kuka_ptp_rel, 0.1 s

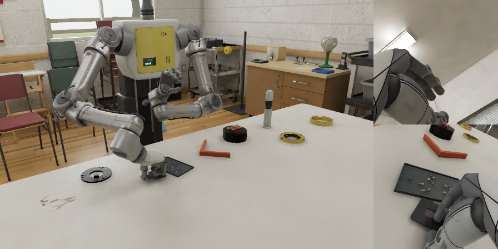R joints 34 45 -33 80 98 -84 -62, 571 -287 7, -24 8 -97, 3 100 7, 7, tips 17 34 122, 18 68 124, 7 47 80, -11 43 71. L joints 28 5 -70 99 -98 -77 86, 489 -113 323, 100 0 0, 0 0 -100, 26, tips 15 -30 134, 26 -71 136, 7 -72 135, -11 -43 71. Torso joints 735. Base. Camera 1480 -739 583, -78 52 -35, 56 83 -2

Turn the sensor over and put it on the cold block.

R: PTP_REL {A1 0.04, A2 0.07, A3 0.08, A4 -0.31, A5 0.10, A6 -0.16, A7 -0.31}
R: GRIP(6.7)
L: GRIP(26.0)
